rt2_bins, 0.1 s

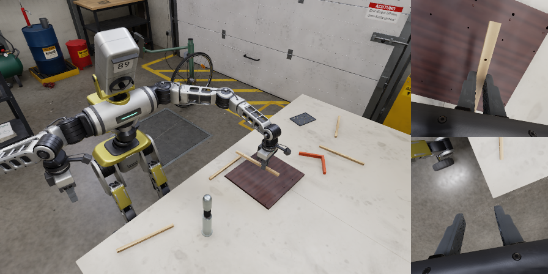R 289 -332 307, 0 0 -100, 99 -13 0, 44. L 550 425 113, -1 1 -100, 11 -99 -1, 11. Base. Camera 1007 -378 1011, -57 52 -63, 67 74 0

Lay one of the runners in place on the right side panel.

0 130 130 128 128 128 130 152 125 132 128 128 128 129 255 128 128 119
